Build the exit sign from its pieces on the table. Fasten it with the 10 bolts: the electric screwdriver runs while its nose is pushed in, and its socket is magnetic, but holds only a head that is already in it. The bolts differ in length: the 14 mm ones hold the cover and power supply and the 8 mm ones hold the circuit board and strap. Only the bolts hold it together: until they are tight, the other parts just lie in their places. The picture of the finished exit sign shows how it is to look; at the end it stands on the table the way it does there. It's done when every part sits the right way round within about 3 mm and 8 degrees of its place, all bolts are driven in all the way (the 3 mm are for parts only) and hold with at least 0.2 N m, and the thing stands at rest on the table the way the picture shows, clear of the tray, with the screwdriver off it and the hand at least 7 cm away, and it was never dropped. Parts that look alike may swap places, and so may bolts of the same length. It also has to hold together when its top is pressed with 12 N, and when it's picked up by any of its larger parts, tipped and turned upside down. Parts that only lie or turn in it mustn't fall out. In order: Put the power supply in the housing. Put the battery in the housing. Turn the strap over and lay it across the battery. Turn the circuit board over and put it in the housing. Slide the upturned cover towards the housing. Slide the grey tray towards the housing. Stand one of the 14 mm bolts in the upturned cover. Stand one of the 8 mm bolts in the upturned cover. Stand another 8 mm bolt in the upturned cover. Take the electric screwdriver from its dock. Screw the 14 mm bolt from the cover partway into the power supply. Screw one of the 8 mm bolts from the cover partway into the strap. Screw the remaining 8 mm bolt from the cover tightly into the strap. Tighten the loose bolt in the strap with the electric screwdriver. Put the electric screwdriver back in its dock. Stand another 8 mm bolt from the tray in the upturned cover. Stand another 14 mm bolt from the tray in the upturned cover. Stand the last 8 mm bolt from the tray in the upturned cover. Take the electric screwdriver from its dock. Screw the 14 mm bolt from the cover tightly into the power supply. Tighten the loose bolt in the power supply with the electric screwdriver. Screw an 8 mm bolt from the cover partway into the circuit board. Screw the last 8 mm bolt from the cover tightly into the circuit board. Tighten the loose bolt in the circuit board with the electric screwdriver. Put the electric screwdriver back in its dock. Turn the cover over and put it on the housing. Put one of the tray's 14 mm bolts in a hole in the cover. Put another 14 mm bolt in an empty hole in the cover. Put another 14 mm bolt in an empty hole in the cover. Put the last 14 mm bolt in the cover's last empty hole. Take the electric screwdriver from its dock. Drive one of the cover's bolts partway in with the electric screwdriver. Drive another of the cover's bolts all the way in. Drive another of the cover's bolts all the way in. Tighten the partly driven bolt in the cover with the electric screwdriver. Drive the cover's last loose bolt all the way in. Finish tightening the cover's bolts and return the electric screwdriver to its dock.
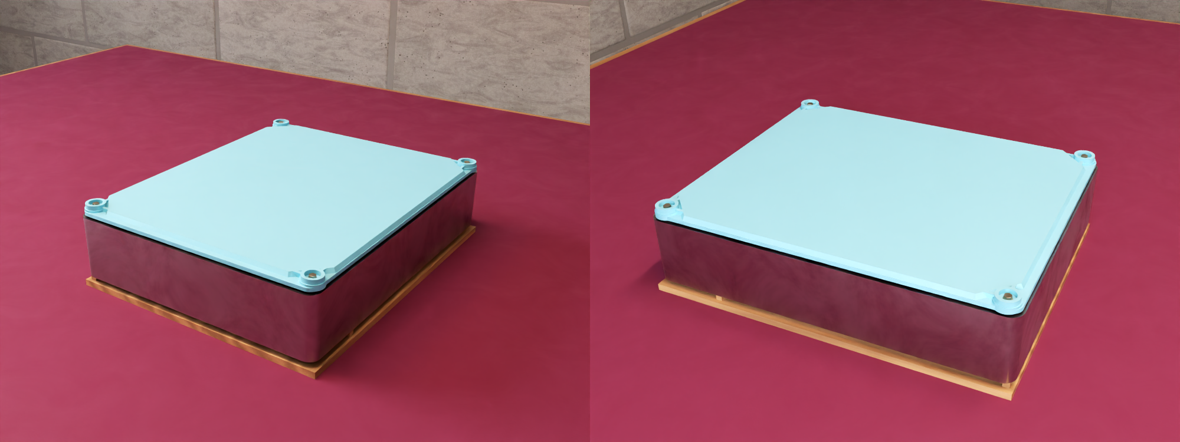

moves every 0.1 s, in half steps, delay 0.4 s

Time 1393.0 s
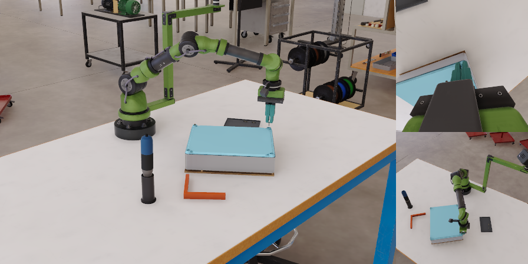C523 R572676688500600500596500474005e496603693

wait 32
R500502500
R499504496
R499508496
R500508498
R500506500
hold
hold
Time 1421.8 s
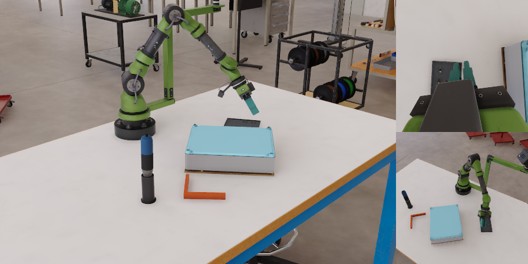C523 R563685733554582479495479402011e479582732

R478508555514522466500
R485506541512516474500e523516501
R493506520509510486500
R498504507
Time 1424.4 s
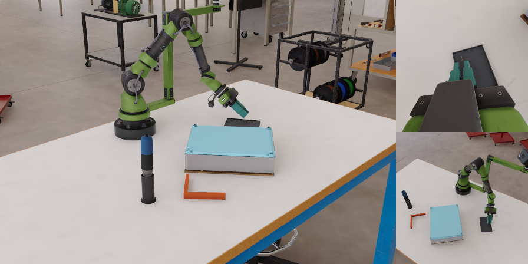C523 R556695748573564476468500405011e489590734

hold
hold
hold
R500502500
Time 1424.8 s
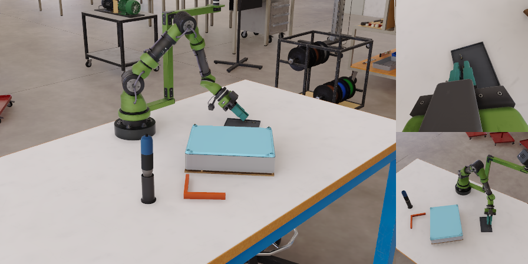C523 R556697748573564476468500405011e491591734

R500506498e509506494
R500508498
R502510500e512510489
R502508501
R502508500
R500508502
R500500500500500500500
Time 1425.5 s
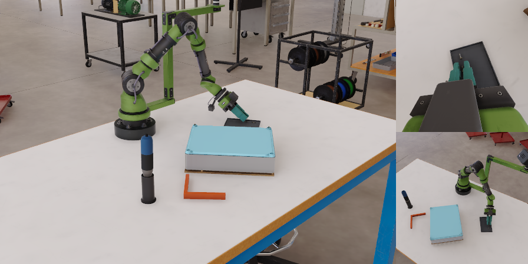C523 R556698748573564476468500405011e493593732

hold
R500500500
hold
hold
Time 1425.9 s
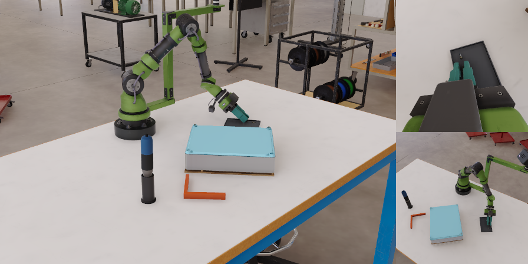C523 R557699748573564476468500405011e493593732

hold
hold
R500500500500500500497
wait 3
R500500500500500502497
hold
hold
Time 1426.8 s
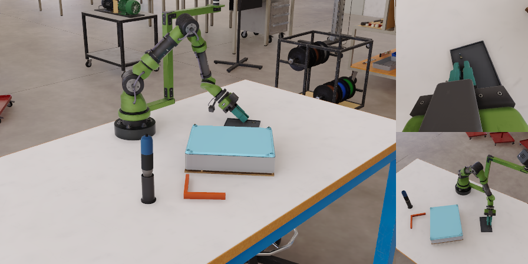C523 R557699748573564476468500405007e493593732

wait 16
R500488500
R500472500498498500500
R503464487492494510500
R509462467485490522500
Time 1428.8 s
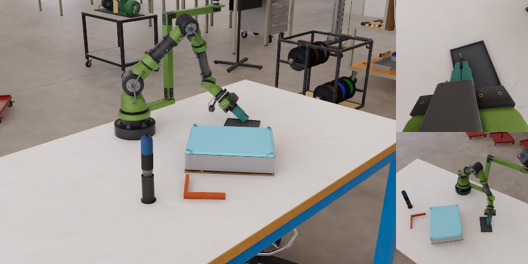C523 R557699748572565476468500405006e493593732

R515470451477486534500
R518482444473482541500
R517488442471478544500
R515486441471478544500
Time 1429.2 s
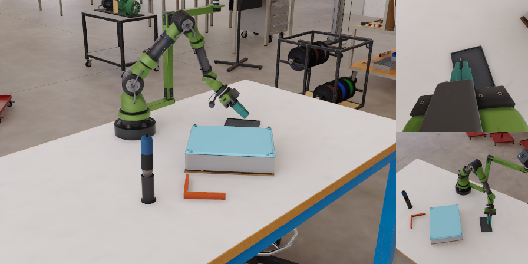C523 R558692745568569475472492404006e488588729

R512484439474478545500
R512484438474476547500
R513486433477472551500
R511484427482468554500e525522476
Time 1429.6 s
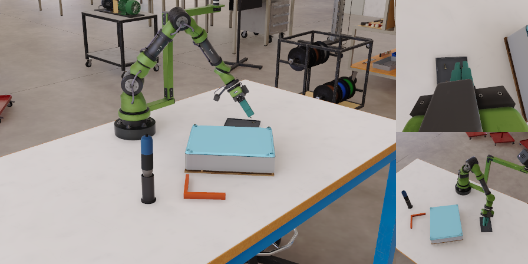C523 R561688732549581467492467406006e486586723

R510482422487466557500
R506480421491466558500
R499480420496466559500
R496478423500466560500
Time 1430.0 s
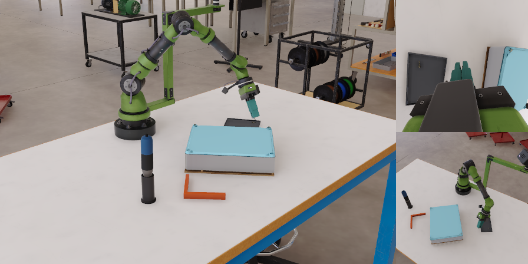C523 R564684718524589461525455414006e490590717

R496476425504466559500
R499476428505468556500
R500482432504470552500
R500500455502480534500
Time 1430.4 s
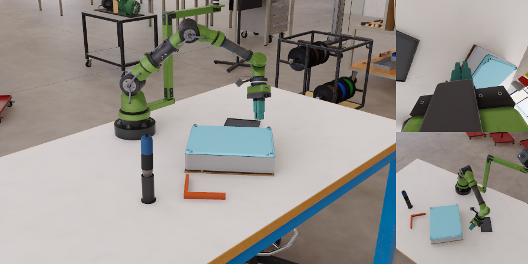C523 R564680701494591460562472426006e497597711

R500516482502490516500
R499516496
hold
R500502500
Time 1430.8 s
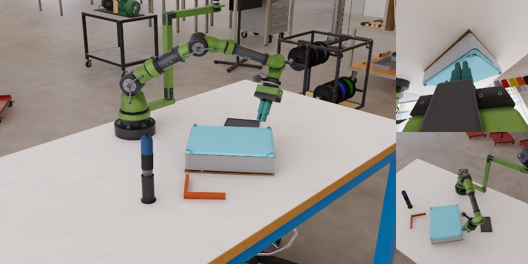C523 R564677687470586460580500440006e506610710

hold
hold
hold
hold
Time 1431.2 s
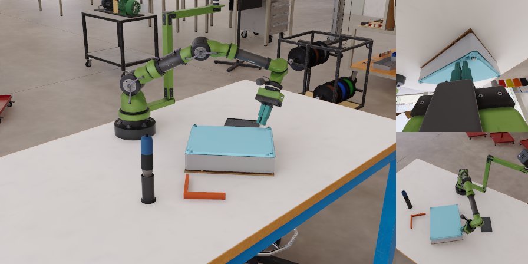C523 R564679687468586459581502441006e507611710

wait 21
R500502500
R500508500
R500510500
R500506498
R500504498
R500504498
R498504499
R500504498
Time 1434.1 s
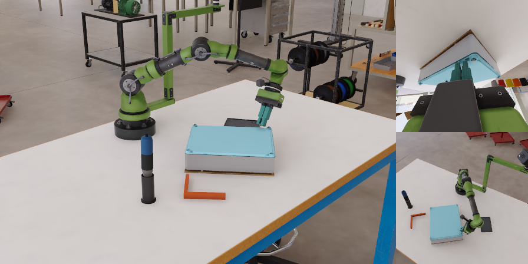C523 R564680687468586459581502441006e507612710

R500506500
R500500500
hold
hold
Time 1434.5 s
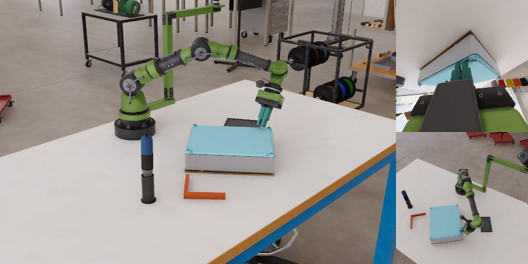C523 R564681686468586459581502441006e507612709

hold
hold
hold
hold
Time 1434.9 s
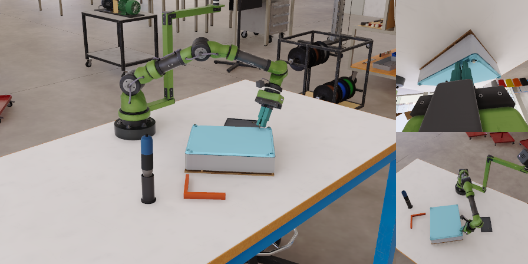C523 R564681686468586459581502441006e507612709

R500500500500500500508
hold
hold
hold
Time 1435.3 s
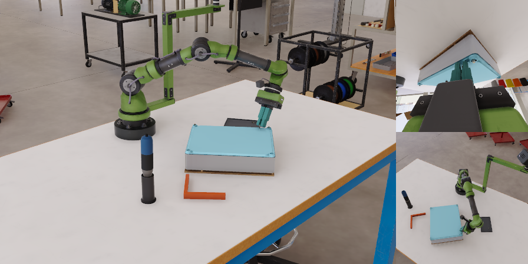C523 R564681686468586459581502441006e507612709

hold
hold
hold
hold
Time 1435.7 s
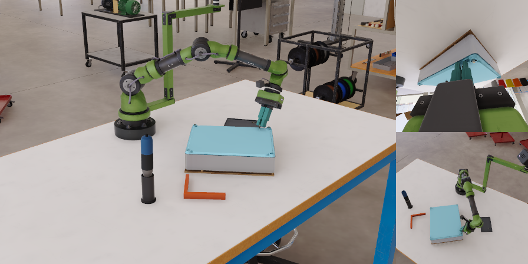C523 R564681686468586459581502441014e507612709

hold
hold
hold
hold
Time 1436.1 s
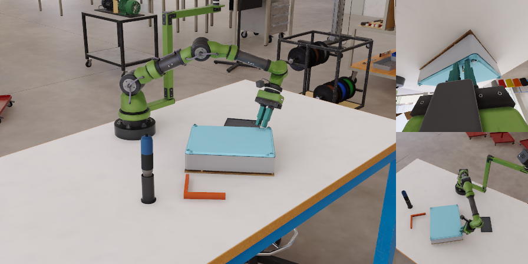C523 R564681686468586459581502441014e507612709

hold
R500500500507500494500
R498498500518500488500
R498496500524500482500
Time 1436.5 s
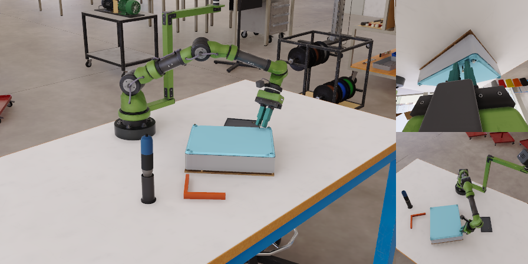C523 R564681686468586459581502441014e507612709

R500494502529500477500
R502494501531500476500
R502496500533500476500
R500496498533500476500
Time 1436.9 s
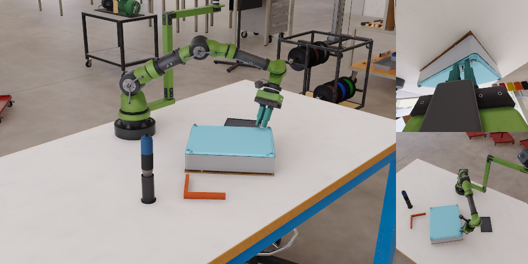C523 R564681686474591467581502441014e503607704

R500496498531500476500
R502496500531500476500
R502496500531500476500
R500494500528500479500
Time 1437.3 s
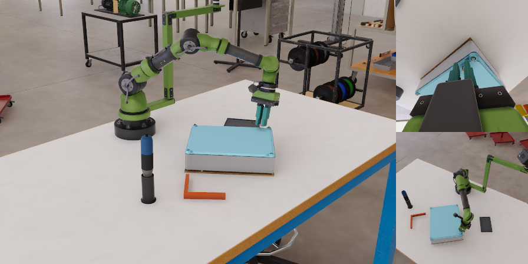C523 R564680686491599489581501442014e493599694

R498496500521500485500
R498498500510500491500
R500500500503500497500
hold
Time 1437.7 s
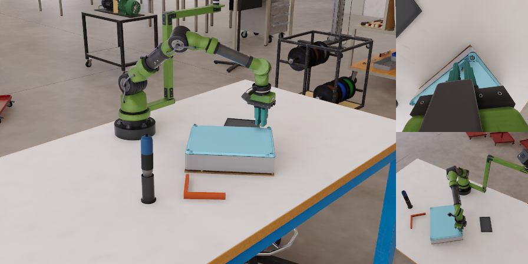C523 R564679686509599512581500442014e485597684

R500500498
hold
hold
hold
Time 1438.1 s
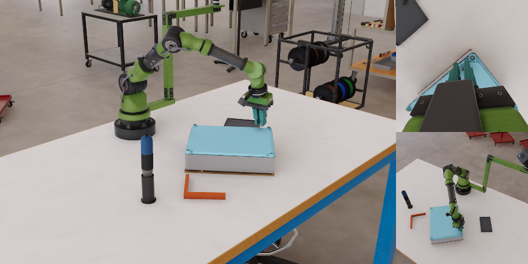C523 R564678686514597519581500442014e483597682

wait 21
R500500500500500500497
hold
hold
hold
R500500500500500500497
hold
R500500500500500500497
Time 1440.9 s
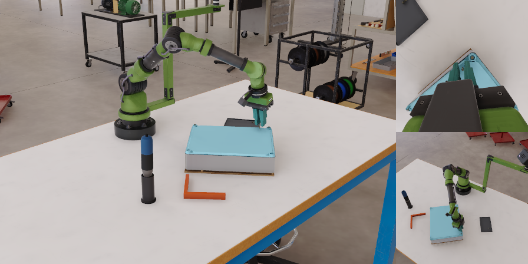C523 R564678686514597519581500442011e483597682

hold
hold
hold
hold
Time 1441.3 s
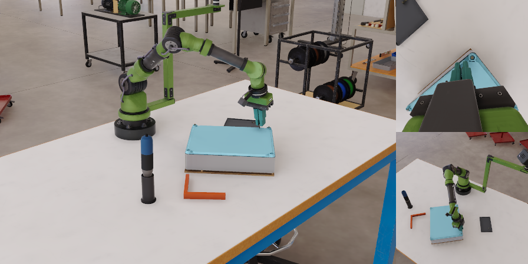C523 R564678686514597519581500442006e483597682

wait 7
R500498500
R500486502
R500472500500502500500
R505470476500518500500
R512476448500536502500
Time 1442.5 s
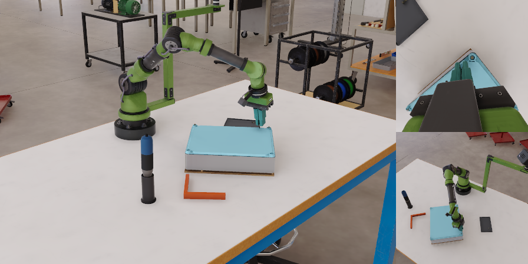C523 R564678686514597519581500442006e483597682

R517486424499552502500
R520496411499562502500
R518502403499568502500
R515502400498568500500
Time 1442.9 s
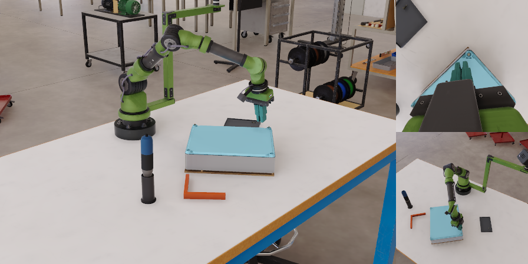C523 R565673681516597517573500432006e482596682

R511500399498568500500
R509498399498568499500
R504498398500568498500
R498498398499566496500
